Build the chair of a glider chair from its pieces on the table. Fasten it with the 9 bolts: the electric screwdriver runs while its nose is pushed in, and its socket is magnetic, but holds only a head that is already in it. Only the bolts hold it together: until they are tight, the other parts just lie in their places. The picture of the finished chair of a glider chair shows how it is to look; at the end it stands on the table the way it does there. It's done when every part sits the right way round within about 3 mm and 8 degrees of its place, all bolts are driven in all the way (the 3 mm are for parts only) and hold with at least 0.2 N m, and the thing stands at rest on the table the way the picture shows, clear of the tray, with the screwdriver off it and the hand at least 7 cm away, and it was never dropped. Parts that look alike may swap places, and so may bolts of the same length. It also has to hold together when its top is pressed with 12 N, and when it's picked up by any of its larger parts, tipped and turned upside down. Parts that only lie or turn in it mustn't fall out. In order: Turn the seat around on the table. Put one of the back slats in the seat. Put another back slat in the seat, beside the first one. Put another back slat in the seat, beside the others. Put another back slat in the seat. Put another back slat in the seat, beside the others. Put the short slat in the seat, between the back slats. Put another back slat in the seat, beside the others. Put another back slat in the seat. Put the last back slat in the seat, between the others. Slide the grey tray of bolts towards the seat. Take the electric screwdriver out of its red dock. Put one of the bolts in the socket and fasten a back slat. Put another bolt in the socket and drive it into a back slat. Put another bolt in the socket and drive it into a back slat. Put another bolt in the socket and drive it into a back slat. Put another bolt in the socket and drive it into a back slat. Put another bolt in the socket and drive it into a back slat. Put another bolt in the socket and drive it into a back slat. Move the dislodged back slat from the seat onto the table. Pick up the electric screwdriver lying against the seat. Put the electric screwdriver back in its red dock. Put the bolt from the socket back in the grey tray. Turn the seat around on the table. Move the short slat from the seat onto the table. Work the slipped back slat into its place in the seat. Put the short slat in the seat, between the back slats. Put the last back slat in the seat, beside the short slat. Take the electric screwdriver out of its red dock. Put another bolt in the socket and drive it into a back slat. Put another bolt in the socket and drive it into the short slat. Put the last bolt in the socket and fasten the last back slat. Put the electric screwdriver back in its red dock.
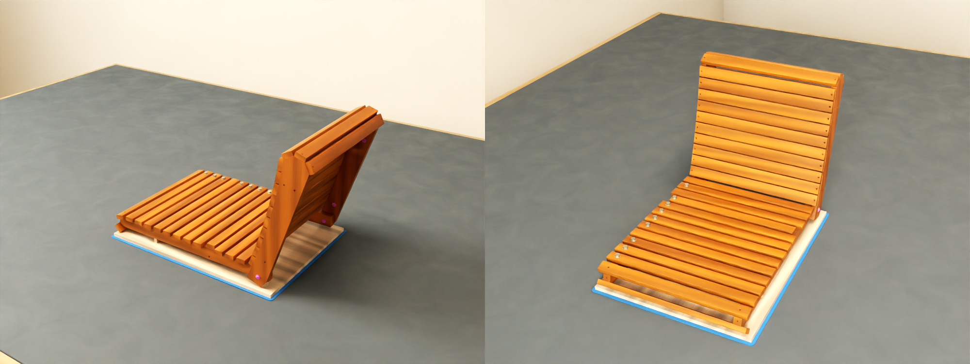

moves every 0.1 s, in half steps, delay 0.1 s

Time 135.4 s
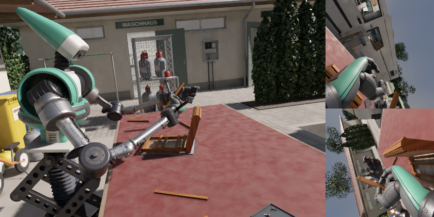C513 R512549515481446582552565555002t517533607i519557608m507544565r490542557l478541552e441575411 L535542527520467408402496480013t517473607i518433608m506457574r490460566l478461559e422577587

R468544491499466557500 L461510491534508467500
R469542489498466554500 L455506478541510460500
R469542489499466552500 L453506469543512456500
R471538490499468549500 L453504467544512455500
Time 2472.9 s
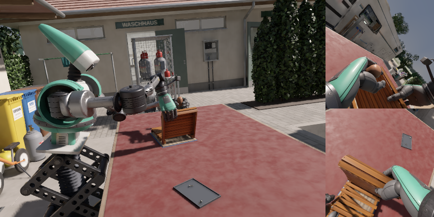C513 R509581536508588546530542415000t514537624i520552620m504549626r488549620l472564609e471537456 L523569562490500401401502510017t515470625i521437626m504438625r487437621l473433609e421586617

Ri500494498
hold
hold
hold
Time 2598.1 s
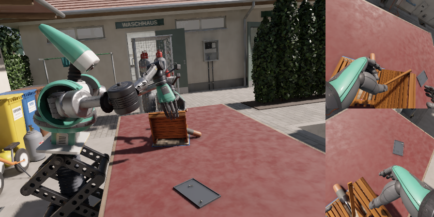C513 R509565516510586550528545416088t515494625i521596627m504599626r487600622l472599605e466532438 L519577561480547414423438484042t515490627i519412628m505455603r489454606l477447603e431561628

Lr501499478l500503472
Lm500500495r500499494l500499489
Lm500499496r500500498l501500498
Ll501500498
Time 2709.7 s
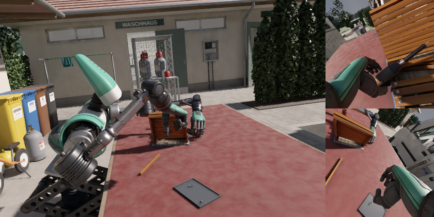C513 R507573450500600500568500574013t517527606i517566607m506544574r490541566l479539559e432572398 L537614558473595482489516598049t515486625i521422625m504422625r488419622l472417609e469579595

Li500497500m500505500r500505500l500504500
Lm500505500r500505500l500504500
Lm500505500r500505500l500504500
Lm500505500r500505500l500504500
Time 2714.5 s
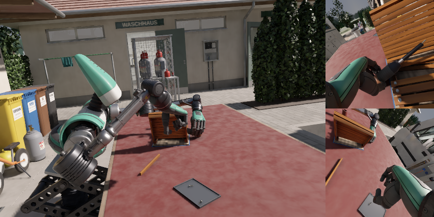C513 R507573451500600500568500574013t517527606i517566607m506544574r490541566l479539559e432572398 L537613559474595482490516598024t515475624i520435624m504436626r487434621l472436609e469579595

hold
hold
hold
hold
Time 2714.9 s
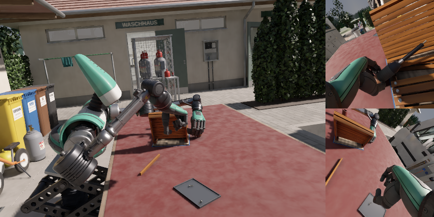C513 R507573451500600500568500574013t517527606i517566607m506544574r490541566l479539559e432572398 L537613559474595482490516598024t515475624i520435624m504436626r487434621l472436609e469579595

hold
hold
hold
Li500508498
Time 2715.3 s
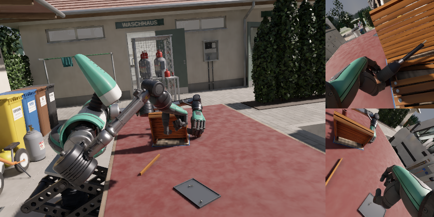C513 R507573451500600500568500574013t517527606i517566607m506544574r490541566l479539559e432572398 L537613559474595482490516598024t515475624i520435624m504436626r487434621l472436609e469579595

hold
hold
hold
Lm500518492
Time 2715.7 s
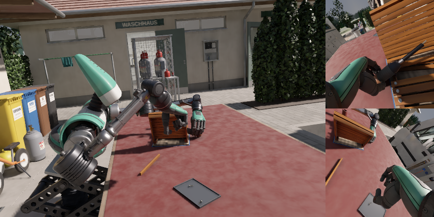C513 R507573451500600500568500574013t517527606i517566607m506544574r490541566l479539559e432572398 L537613559474595482490516598024t514475624i520435624m504436626r487434621l472436609e469579595

hold
hold
Lt501469489r501505499
hold
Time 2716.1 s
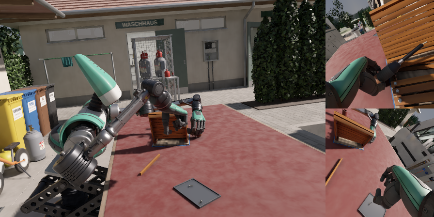C513 R507573451500600500568500574013t517527606i517566607m506544574r490541566l479539559e432572398 L537613559474595482490516598024t514475624i520435624m502437626r487434621l472436609e469579595

hold
Lr501506498
hold
hold
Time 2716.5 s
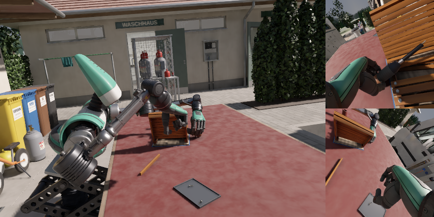C513 R507573451500600500568500574013t517527606i517566607m506544574r490541566l479539559e432572398 L537613559474595482490516598024t514475624i520436624m502437626r488435622l472436609e469579595

Lr500505499
hold
hold
Lr501506498
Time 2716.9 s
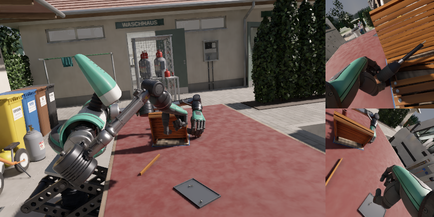C513 R507573451500600500568500574013t517527606i517566607m506544574r490541566l479539559e432572398 L537613559474595482490516598024t514475624i520436624m502437626r487435622l472436609e469579595

hold
Li500508497
Lr501505499
Lm503518491
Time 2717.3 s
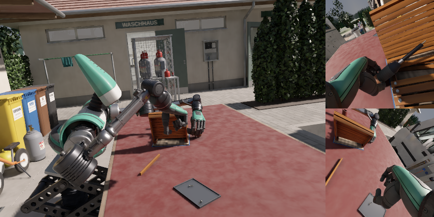C513 R507573451500600500568500574013t517527606i517566607m506544574r490541566l479539559e432572398 L537613559474595482490516598024t514475624i520436624m502437626r488435622l472436609e469579595

hold
Lr500506498
hold
hold
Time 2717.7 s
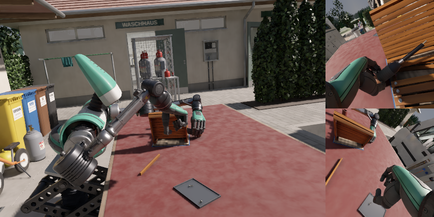C513 R507573451500600500568500574013t517527606i517566607m506544574r490541566l479539559e432572398 L537613558474595482490516598024t515475624i521436624m505437626r488435622l472436609e469579595

hold
hold
L498494499
L497490501
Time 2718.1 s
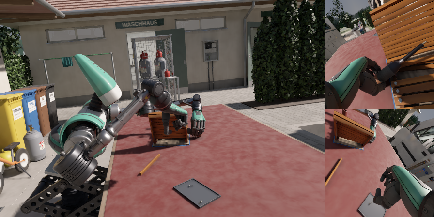C513 R507573451500600500568500574013t517527606i517566607m506544574r490541566l479539559e432572398 L537613558474595482490516598024t515475624i521436624m505437626r487435622l472436609e469579595

L496482502
L495476504r501505499
L493468507r501504499
L492460512
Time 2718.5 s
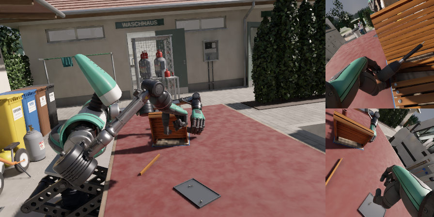C513 R507573451500600500568500574013t517527606i517566607m506544574r490541566l479539559e432572398 L537610559474595482490516598024t515475624i521435624m505437626r488436621l472436609e469578596

L491450518
L491444521
L491446525
L494454527
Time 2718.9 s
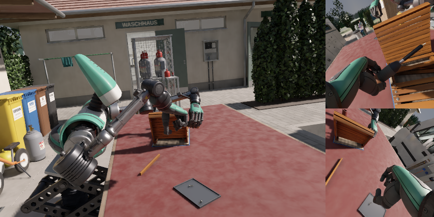C513 R507573451500600500568500574013t517527606i517566607m506544574r490541566l479539559e432572398 L535601562474595482489516598024t515475624i521435624m505437626r488436621l472436609e468575599

L495466523
L496476514
hold
L498494503
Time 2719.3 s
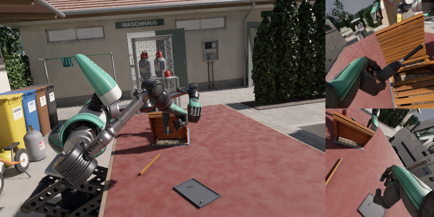C513 R507573451500600500568500574013t517527606i517566607m506544574r490541566l479539559e432572398 L535595566474595482489516598023t515474624i521435624m505437626r488436621l472436609e468571600

hold
hold
hold
L498496499t499469489
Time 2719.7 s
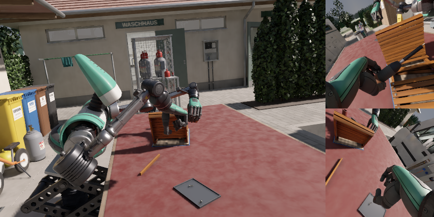C513 R507573451500600500568500574013t517527606i517566607m506544574r490541566l479539559e432572398 L535595567474595482489516598023t515474624i521435624m505437626r488436621l472436609e468571600

Lm500518491
hold
hold
hold
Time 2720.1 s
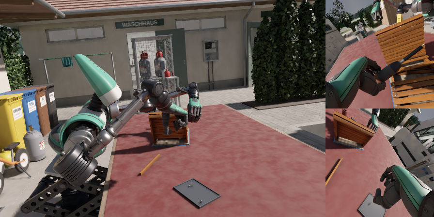C513 R507573451500600500568500574013t517527606i517566607m506544574r490541566l479539559e432572398 L535595567474595482489516598023t515474624i521435624m505437626r488436621l472436609e468571600

hold
hold
hold
hold
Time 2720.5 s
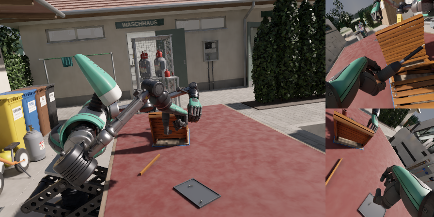C513 R507573451500600500568500574013t517527606i517566607m506544574r490541566l479539559e432572398 L535595567474595482489516598023t515474624i520435624m504437625r488436621l472436609e468571600

hold
hold
hold
hold
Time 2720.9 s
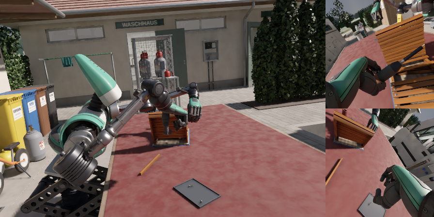C513 R507573451500600500568500574013t517527606i517566607m506544574r490541566l479539559e432572398 L535595567474595482489516598023t515474624i520435624m504437625r488436621l472436609e468571600

hold
hold
hold
hold
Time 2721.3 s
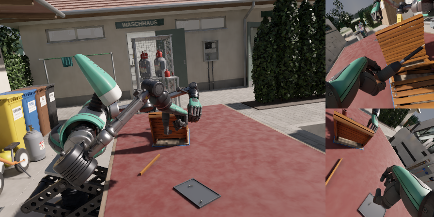C513 R507573451500600500568500574013t517527606i517566607m506544574r490541566l479539559e432572398 L535595567474595482489516598023t515474624i520435624m504437625r488436621l472436609e468571600

hold
hold
hold
hold
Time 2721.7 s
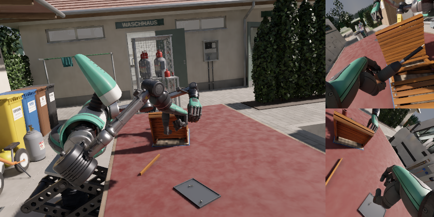C513 R507573451500600500568500574013t517527606i517566607m506544574r490541566l479539559e432572398 L535595567474595482489516598023t515474624i520435624m504437625r488436621l472436609e468571600

hold
hold
hold
hold
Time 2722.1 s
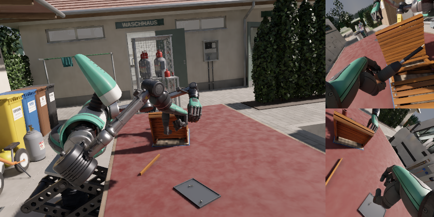C513 R507573451500600500568500574013t517527606i517566607m506544574r490541566l479539559e432572398 L535595567474595482489516598023t515474624i520435624m504437625r488436621l472436609e468571600

hold
Lt499470489
Li501509497
Lm500518491r500503500
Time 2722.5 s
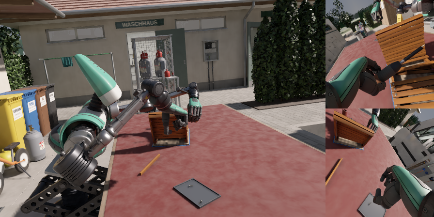C513 R507573451500600500568500574013t517527606i517566607m506544574r490541566l479539559e432572398 L535595567474595482489516598023t515474624i521435624m504437625r488436621l472436609e468571600

hold
hold
Lr500504499
hold
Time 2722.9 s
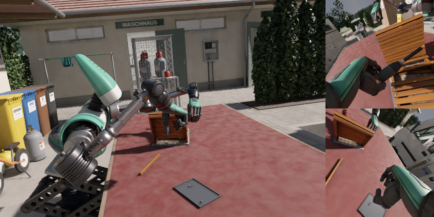C513 R507573451500600500568500574013t517527606i517566607m506544574r490541566l479539559e432572398 L535595567474595482489516598023t515474624i522435624m502438625r488436622l472436609e468571600

Lr500504499
hold
hold
hold
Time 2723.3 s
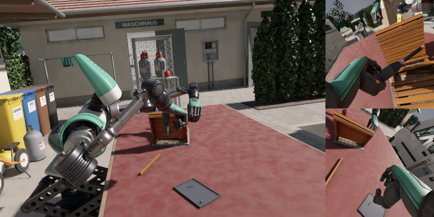C513 R507573451500600500568500574013t517527606i517566607m506544574r490541566l479539559e432572398 L535595567474595482489516598023t515474624i522435624m502438625r487437622l472436609e468571600

hold
hold
Lt499470489
hold
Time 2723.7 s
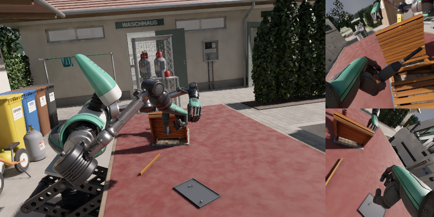C513 R507573451500600500568500574013t517527606i517566607m506544574r490541566l479539559e432572398 L535595567474595482489516598023t515474624i522435624m502438625r487437622l472436609e468571600

hold
hold
Li499509497
hold
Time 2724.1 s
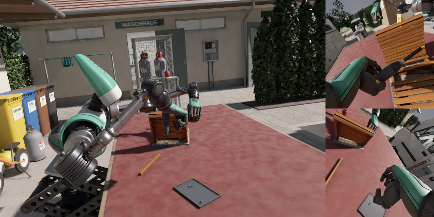C513 R507573451500600500568500574013t517527606i517566607m506544574r490541566l479539559e432572398 L535595567474595482489516598023t515474624i521435624m502438625r487437622l472436609e468571600

hold
Lt498470489i500510497
Lr501504499
hold
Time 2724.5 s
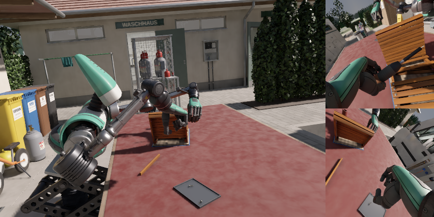C513 R507573451500600500568500574013t517527606i517566607m506544574r490541566l479539559e432572398 L535595567474595482489516598023t515474624i521435624m502438625r487437622l472436609e468571600

hold
hold
hold
hold
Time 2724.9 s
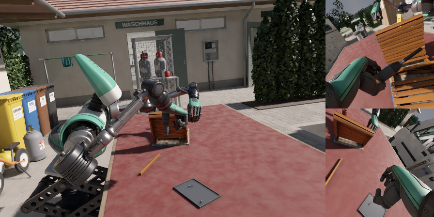C513 R507573451500600500568500574013t517527606i517566607m506544574r490541566l479539559e432572398 L535595567474595482489516598023t514474624i521435624m502438625r488437622l472436609e468571600

Lr500504499
hold
hold
hold
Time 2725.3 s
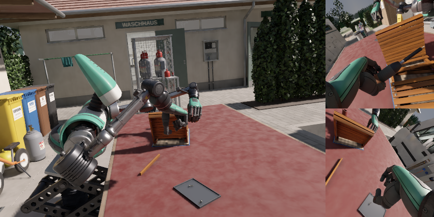C513 R507573451500600500568500574013t517527606i517566607m506544574r490541566l479539559e432572398 L535595567474595482489516598023t514474624i521435624m502438625r488437622l472436609e468571600

hold
hold
hold
hold
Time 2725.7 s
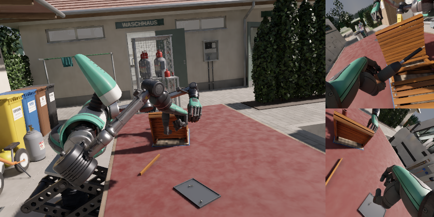C513 R507573451500600500568500574013t517527606i517566607m506544574r490541566l479539559e432572398 L535595567474595482489516598023t514474624i521435624m502438625r487437622l472436609e468571600

hold
hold
hold
hold
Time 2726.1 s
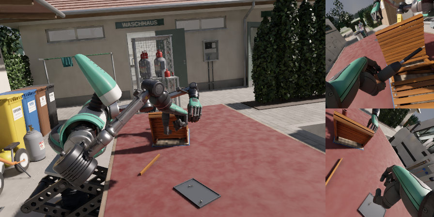C513 R507573451500600500568500574013t517527606i517566607m506544574r490541566l479539559e432572398 L535595567474595482489516598023t514474624i521435624m502438625r487437622l472436609e468571600

hold
hold
hold
Lm503518491
